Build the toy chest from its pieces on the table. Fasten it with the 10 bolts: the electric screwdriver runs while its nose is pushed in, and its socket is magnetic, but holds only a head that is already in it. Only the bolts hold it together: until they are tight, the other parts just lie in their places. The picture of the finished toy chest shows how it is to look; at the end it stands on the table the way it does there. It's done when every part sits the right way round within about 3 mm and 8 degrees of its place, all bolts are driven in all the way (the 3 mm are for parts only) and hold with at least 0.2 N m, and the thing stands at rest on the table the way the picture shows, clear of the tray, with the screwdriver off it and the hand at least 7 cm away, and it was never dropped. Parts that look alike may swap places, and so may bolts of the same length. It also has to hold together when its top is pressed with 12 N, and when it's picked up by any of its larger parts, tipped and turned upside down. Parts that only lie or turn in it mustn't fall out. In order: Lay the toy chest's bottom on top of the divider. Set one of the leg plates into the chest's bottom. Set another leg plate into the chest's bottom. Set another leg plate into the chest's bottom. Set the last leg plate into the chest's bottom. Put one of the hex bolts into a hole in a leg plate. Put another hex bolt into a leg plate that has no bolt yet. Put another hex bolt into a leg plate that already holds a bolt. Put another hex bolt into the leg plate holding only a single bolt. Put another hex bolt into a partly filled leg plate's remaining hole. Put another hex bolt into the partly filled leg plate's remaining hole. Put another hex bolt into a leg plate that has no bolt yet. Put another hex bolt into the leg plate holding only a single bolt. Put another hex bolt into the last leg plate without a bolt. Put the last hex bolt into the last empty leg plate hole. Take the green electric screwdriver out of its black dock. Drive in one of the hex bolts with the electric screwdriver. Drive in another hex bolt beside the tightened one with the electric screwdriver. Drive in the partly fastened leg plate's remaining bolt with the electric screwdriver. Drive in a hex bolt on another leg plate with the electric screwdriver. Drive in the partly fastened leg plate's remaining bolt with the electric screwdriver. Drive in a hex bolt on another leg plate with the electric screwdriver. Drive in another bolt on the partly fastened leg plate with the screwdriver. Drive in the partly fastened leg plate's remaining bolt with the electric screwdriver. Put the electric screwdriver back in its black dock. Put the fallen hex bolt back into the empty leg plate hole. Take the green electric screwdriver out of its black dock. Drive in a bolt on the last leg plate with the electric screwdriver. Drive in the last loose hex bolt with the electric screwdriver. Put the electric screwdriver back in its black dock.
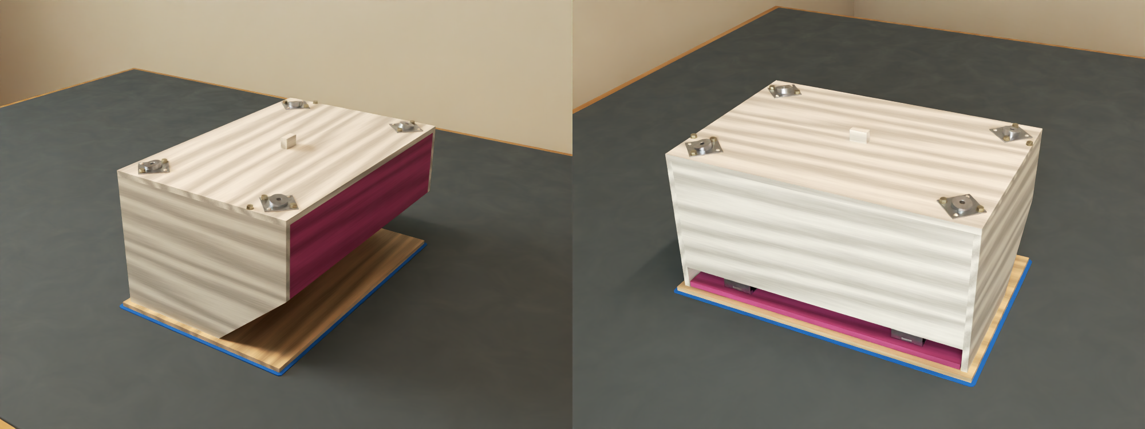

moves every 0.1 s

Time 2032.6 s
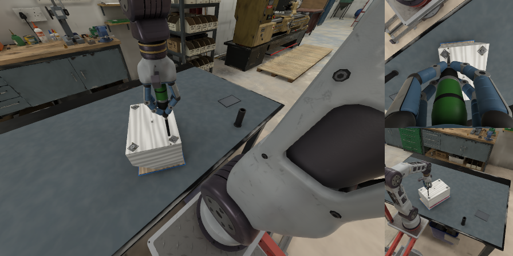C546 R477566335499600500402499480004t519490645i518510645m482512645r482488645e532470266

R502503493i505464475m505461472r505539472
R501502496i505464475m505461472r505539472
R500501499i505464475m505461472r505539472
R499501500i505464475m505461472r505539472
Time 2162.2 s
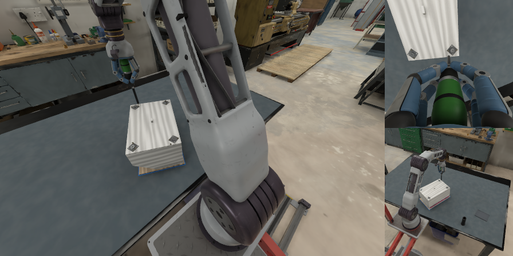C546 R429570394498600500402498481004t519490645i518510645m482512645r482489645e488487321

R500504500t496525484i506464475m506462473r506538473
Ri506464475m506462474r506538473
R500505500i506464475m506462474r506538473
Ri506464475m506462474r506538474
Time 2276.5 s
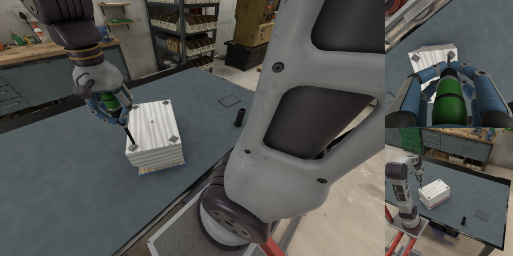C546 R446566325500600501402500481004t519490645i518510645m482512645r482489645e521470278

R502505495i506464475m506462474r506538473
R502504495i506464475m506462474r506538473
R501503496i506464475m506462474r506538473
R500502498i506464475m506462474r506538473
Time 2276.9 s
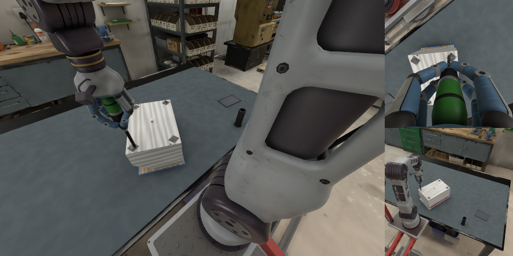C546 R446568323500600501402500481004t519490645i518510645m482512645r482489645e521469277

R500501499i506464475m506462474r506538473
Ri506464475m506462474r506538473
Ri506464475m506462474r506538473
Ri506464475m506462474r506538473
Ri506464475m506462473r506538473
Ri506464475m506462473r506538473
Ri506464475m506462474r506538473
Ri506464475m506462474r506538473
Ri506464475m506462474r506538473
Ri506464475m506462474r506538473
Ri506464475m506462474r506538473
Ri506464475m506462474r506538473
Ri506464475m506462474r506538473
Ri506464475m506462474r506538473
Ri506464475m506462474r506538473
Ri506464475m506462474r506538473
Ri506464475m506462474r506538473
Ri506464475m506462474r506538473
Ri506464475m506462474r506538473
Ri506464475m506462473r506538473
Ri506464475m506462473r506538473
Ri506464475m506462474r506538473
Ri506464475m506462474r506538473
Ri506464475m506462474r506538473
Ri506464475m506462474r506538473
Ri506464475m506462474r506538473
Ri506464475m506462474r506538473
Ri506464475m506462474r506538473
Ri506464475m506462474r506538473
Ri506464475m506462474r506538473
Ri506464475m506462474r506538473
Ri506464475m506462474r506538473
Ri506464475m506462474r506538473
Ri506464475m506462474r506538473
Ri506464475m506462474r506538473
Ri506464475m506462473r506538473
Ri506464475m506462473r506538473
Ri506464475m506462474r506538473
Ri506464475m506462474r506538473
Ri506464475m506462474r506538473
Ri506464475m506462474r506538473
Ri506464475m506462474r506538473
Ri506464475m506462474r506538473
Ri506464475m506462474r506538473
Ri506464475m506462474r506538473
Ri506464475m506462474r506538473
Ri506464475m506462474r506538473
Ri506464475m506462474r506538473
Ri506464475m506462474r506538473
Ri506464475m506462474r506538473
Ri506464475m506462474r506538473
Ri506464475m506462474r506538473
Ri506464475m506462473r506538473
Ri506464475m506462473r506538473
Ri506464475m506462474r506538473
Ri506464475m506462474r506538473
Ri506464475m506462474r506538473
Ri506464475m506462474r506538473
Ri506464475m506462474r506538473
Ri506464475m506462474r506538473
Ri506464475m506462474r506538473
Ri506464475m506462474r506538473
Ri506464475m506462474r506538473
Ri506464475m506462474r506538473
Ri506464475m506462474r506538473
Ri506464475m506462474r506538473
Ri506464475m506462474r506538473
Ri506464475m506462474r506538473
Ri506464475m506462474r506538473
Ri506464475m506462473r506538473
Ri506464475m506462473r506538473
Ri506464475m506462474r506538473
Ri506464475m506462474r506538473
Ri506464475m506462474r506538473
Ri506464475m506462474r506538473
Ri506464475m506462474r506538473
Ri506464475m506462474r506538473
Ri506464475m506462474r506538473
Ri506464475m506462474r506538473
Ri506464475m506462474r506538473
Ri506464475m506462474r506538473
Ri506464475m506462474r506538473
Ri506464475m506462474r506538473
Ri506464475m506462474r506538473
Ri506464475m506462474r506538473
Ri506464475m506462474r506538473
Ri506464475m506462474r506538473
Ri506464475m506462473r506538473
Ri506464475m506462473r506538473
Ri506464475m506462474r506538473
Ri506464475m506462474r506538473
Ri506464475m506462474r506538473
Ri506464475m506462474r506538473
Ri506464475m506462474r506538473
Ri506464475m506462474r506538473
Ri506464475m506462474r506538473
Ri506464475m506462474r506538473
Ri506464475m506462474r506538473
Ri506464475m506462474r506538473
Ri506464475m506462474r506538473
Ri506464475m506462474r506538473
Ri506464475m506462474r506538473
R499500500500500499500i506464475m506462474r506538473
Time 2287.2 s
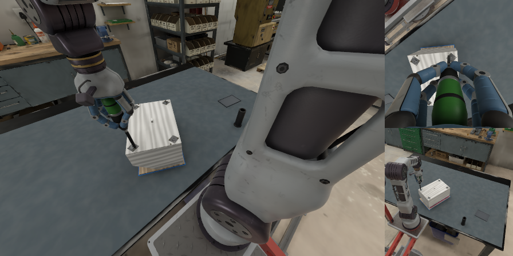C546 R446568323500600501402500481004t519490645i518510645m482512645r482489645e521469277

Ri506464475m506462474r506538474
Ri506464475m506462474r506538474
Ri506464475m506462474r506538473
Ri506464475m506462474r506538473
Ri506464475m506462474r506538473
Ri506464475m506462474r506538473
Ri506464475m506462474r506538474
Ri506464475m506462474r506538474
Ri506464475m506462474r506538473
Ri506464475m506462474r506538473
Ri506464475m506462474r506538473
Ri506464475m506462474r506538473
Ri506464475m506462474r506538474
Ri506464475m506462474r506538474
Ri506464475m506462474r506538473
Ri506464475m506462474r506538473
Ri506464475m506462474r506538473
Ri506464475m506462474r506538473
Ri506464475m506462474r506538474
Ri506464475m506462474r506538474
Ri506464475m506462474r506538473
Ri506464475m506462474r506538473
Ri506464475m506462474r506538473
Ri506464475m506462474r506538473
Ri506464475m506462474r506538474
Ri506464475m506462474r506538474
Ri506464475m506462474r506538473
Ri506464475m506462474r506538473
Ri506464475m506462474r506538473
Ri506464475m506462474r506538474
Ri506464475m506462474r506538474
Ri506464475m506462474r506538473
Ri506464475m506462474r506538473
Ri506464475m506462474r506538473
Ri506464475m506462474r506538473
Ri506464475m506462474r506538474
Ri506464475m506462474r506538474
Ri506464475m506462474r506538473
Ri506464475m506462474r506538473
Ri506464475m506462474r506538473
Ri506464475m506462474r506538473
Ri506464475m506462474r506538474
Ri506464475m506462474r506538474
Ri506464475m506462474r506538473
Ri506464475m506462474r506538473
Ri506464475m506462474r506538473
R500500500i506464475m506462474r506538473
R500501500i506464475m506462474r506538474
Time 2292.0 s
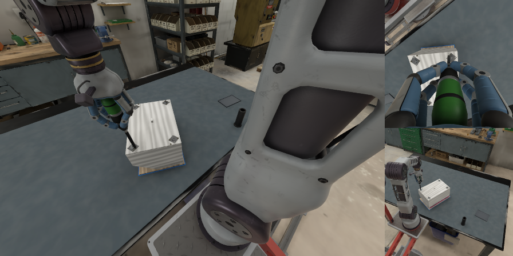C546 R446568323501600501402501481004t519490645i518510645m482512645r482489645e520470278

R500502500i506464475m506462474r506538474
Ri506464475m506462474r506538473
Ri506464475m506462474r506538473
Ri506464475m506462474r506538473
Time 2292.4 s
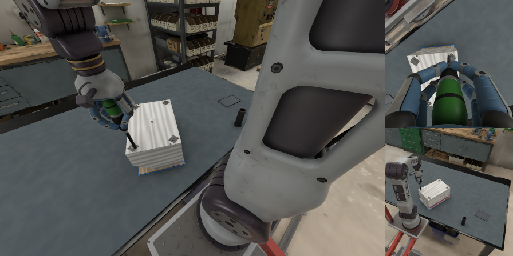C546 R446569323501600501402501481004t519490645i518510645m482512645r482489645e520470278

Ri506464475m506462474r506538473
Ri506464475m506462474r506538473
Ri506464475m506462474r506538474
Ri506464475m506462474r506538474
Ri506464475m506462474r506538473
Ri506464475m506462474r506538473
Ri506464475m506462474r506538473
Ri506464475m506462474r506538473
Ri506464475m506462474r506538473
Ri506464475m506462474r506538474
Ri506464475m506462474r506538474
Ri506464475m506462474r506538473
Ri506464475m506462474r506538473
Ri506464475m506462474r506538473
Ri506464475m506462474r506538473
Ri506464475m506462474r506538473
Ri506464475m506462474r506538474
Ri506464475m506462474r506538474
Ri506464475m506462474r506538473
Ri506464475m506462474r506538473
Ri506464475m506462474r506538473
Ri506464475m506462474r506538473
Ri506464475m506462474r506538473
Ri506464475m506462474r506538474
Ri506464475m506462474r506538474
Ri506464475m506462474r506538473
Ri506464475m506462474r506538473
Ri506464475m506462474r506538473
Ri506464475m506462474r506538473
Ri506464475m506462474r506538473
Ri506464475m506462474r506538474
Ri506464475m506462474r506538474
Ri506464475m506462474r506538473
Ri506464475m506462474r506538473
Ri506464475m506462474r506538473
Ri506464475m506462474r506538473
Ri506464475m506462474r506538473
Ri506464475m506462474r506538474
Ri506464475m506462474r506538474
Ri506464475m506462474r506538473
Ri506464475m506462474r506538473
Ri506464475m506462474r506538473
Ri506464475m506462474r506538473
Ri506464475m506462474r506538473
Ri506464475m506462474r506538474
Ri506464475m506462474r506538474
Ri506464475m506462474r506538473
Ri506464475m506462474r506538473
Ri506464475m506462474r506538473
Ri506464475m506462474r506538473
Ri506464475m506462474r506538473
Ri506464475m506462474r506538473
Ri506464475m506462474r506538474
Ri506464475m506462474r506538474
Ri506464475m506462474r506538473
Ri506464475m506462474r506538473
Ri506464475m506462474r506538473
Ri506464475m506462474r506538473
Ri506464475m506462474r506538473
Ri506464475m506462474r506538474
Ri506464475m506462474r506538474
Ri506464475m506462474r506538473
Ri506464475m506462474r506538473
Ri506464475m506462474r506538473
Ri506464475m506462474r506538473
Ri506464475m506462474r506538473
Ri506464475m506462474r506538474
Ri506464475m506462474r506538474
Ri506464475m506462474r506538473
Ri506464475m506462474r506538473
Ri506464475m506462474r506538473
Ri506464475m506462474r506538473
Ri506464475m506462474r506538473
Ri506464475m506462474r506538474
Ri506464475m506462474r506538474
Ri506464475m506462474r506538473
Ri506464475m506462474r506538473
Ri506464475m506462474r506538473
Ri506464475m506462474r506538473
Ri506464475m506462474r506538473
Ri506464475m506462474r506538474
Ri506464475m506462474r506538474
Ri506464475m506462474r506538473
Ri506464475m506462474r506538473
Ri506464475m506462474r506538473
Ri506464475m506462474r506538473
Ri506464475m506462474r506538473
Ri506464475m506462474r506538474
Ri506464475m506462474r506538474
Ri506464475m506462474r506538473
Ri506464475m506462474r506538473
Ri506464475m506462474r506538473
Ri506464475m506462474r506538473
Ri506464475m506462474r506538473
Ri506464475m506462474r506538474
Ri506464475m506462474r506538474
Ri506464475m506462474r506538473
Ri506464475m506462474r506538473
Ri506464475m506462474r506538473
Ri506464475m506462474r506538473
Ri506464475m506462474r506538473
Ri506464475m506462474r506538474
Ri506464475m506462474r506538474
Ri506464475m506462474r506538473
Ri506464475m506462474r506538473
Ri506464475m506462474r506538473
Ri506464475m506462474r506538473
Ri506464475m506462474r506538473
Ri506464475m506462474r506538474
Ri506464475m506462474r506538474
Ri506464475m506462474r506538473
Ri506464475m506462474r506538473
Ri506464475m506462474r506538473
Ri506464475m506462474r506538473
Ri506464475m506462474r506538473
Ri506464475m506462474r506538474
Ri506464475m506462474r506538474
Ri506464475m506462474r506538473
Ri506464475m506462474r506538473
Ri506464475m506462474r506538473
Ri506464475m506462474r506538473
Ri506464475m506462474r506538474
Ri506464475m506462474r506538474
Ri506464475m506462474r506538473
Ri506464475m506462474r506538473
Ri506464475m506462474r506538473
Ri506464475m506462474r506538473
Ri506464475m506462474r506538473
Ri506464475m506462474r506538474
Ri506464475m506462474r506538474
Ri506464475m506462474r506538473
Ri506464475m506462474r506538473
Ri506464475m506462474r506538473
Ri506464475m506462474r506538473
Ri506464475m506462474r506538473
Ri506464475m506462474r506538474
Ri506464475m506462474r506538474
Ri506464475m506462474r506538473
Ri506464475m506462474r506538473
Ri506464475m506462474r506538473
Ri506464475m506462474r506538473
Ri506464475m506462474r506538474
R500500500i506464475m506462474r506538474e501504500
Ri506464475m506462474r506538473
Ri506464475m506462474r506538473
Ri506464475m506462474r506538473
